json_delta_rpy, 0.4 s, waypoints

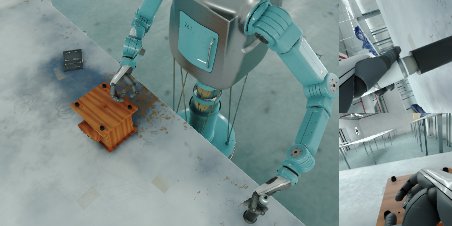R 454 -31 189, 20 79 -57, 97 -22 4, 15, tips 17 25 107, 17 68 108, 6 43 75. L 403 592 138, 65 62 -44, -71 70 -5, 0, tips 66 -95 79, 22 -54 92, 5 -52 84. Base. Camera 802 579 1042, -40 -44 -80, -74 67 1

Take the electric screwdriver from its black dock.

{"right": {"position": {"x": 0.3, "y": -0.1, "z": -0.2}, "rotation": {"roll": -0.4, "pitch": 0.3, "yaw": 0.0}, "thumb": {"thumb_x": -0.8, "thumb_y": -1.5, "thumb_z": 0.3}, "index": {"index_x": -0.1, "index_y": -0.9, "index_z": -0.1}, "middle": {"middle_x": 0.0, "middle_y": 0.0, "middle_z": -0.1}}, "left": {"position": {"x": 9.2, "y": -2.4, "z": 0.4}, "rotation": {"roll": -0.3, "pitch": 0.0, "yaw": 0.5}, "thumb": {"thumb_x": -1.1, "thumb_y": -0.5, "thumb_z": -0.1}, "index": {"index_x": -0.1, "index_y": 4.1, "index_z": -4.5}, "middle": {"middle_x": 0.0, "middle_y": 3.0, "middle_z": -5.7}}, "base": {"forward": 0.1, "left": 0.1, "turn_left": 0.0}}
